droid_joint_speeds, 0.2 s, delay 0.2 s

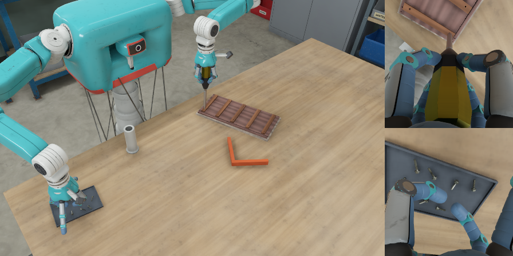R joints 54 79 -63 88 -90 75 -34, 465 -487 31, 0 1 -100, -59 -81 -1, 12, tips 0 -13 111, 96 0 109, 0 13 111, -96 0 109. L joints 95 57 -78 121 -79 84 88, 378 158 172, 0 0 -100, 100 8 0, 26, tips 0 21 120, 21 0 121, 0 -18 120, -19 0 120. Torso joints 370. Base. Camera 1157 -585 903, -55 48 -68, 66 75 0

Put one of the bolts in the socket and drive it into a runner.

[0.00, 0.00, 0.00, 0.00, 0.00, 0.00, 0.00, 0.90, 0.000, 0.000, 0.000, 0.000, 0.000, 0.000, 0.000, 0.000, 0.000, 0.000, 0.000, 0.000, -0.03, -0.01, -0.02, 0.02, -0.04, -0.02, 0.03, 0.91, 0.000, 0.000, 0.000, 0.000, 0.000, 0.000, 0.000, 0.000, 0.000, 0.000, 0.000, 0.000, 0.000, 0.000, 0.000, 0.00]
